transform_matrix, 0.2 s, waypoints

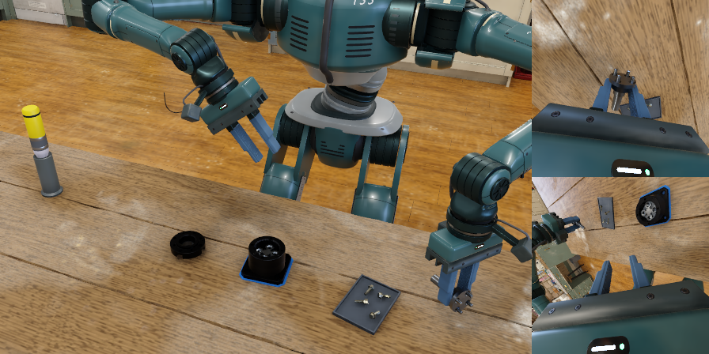R 413 -27 223, -1 62 -78, 1 -78 -62, 32. L 485 332 79, 6 4 -100, 75 -66 2, 30. Base. Camera 1140 262 676, -78 -31 -55, -37 93 1
right matrix: 1.000 0.013 -0.010 0.413 0.016 -0.783 0.622 -0.027 0.001 -0.622 -0.783 0.223; gripper: 0.032
left matrix: 0.655 0.753 0.065 0.485 0.752 -0.657 0.042 0.332 0.074 0.021 -0.997 0.079; gripper: 0.030
base: 0.000 0.000 0.000

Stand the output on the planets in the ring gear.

right matrix: 1.000 0.004 -0.006 0.405 0.008 -0.715 0.699 -0.033 -0.002 -0.699 -0.715 0.240
left matrix: 0.600 0.799 -0.038 0.472 0.796 -0.601 -0.074 0.284 -0.081 0.014 -0.997 0.096; gripper: 0.020
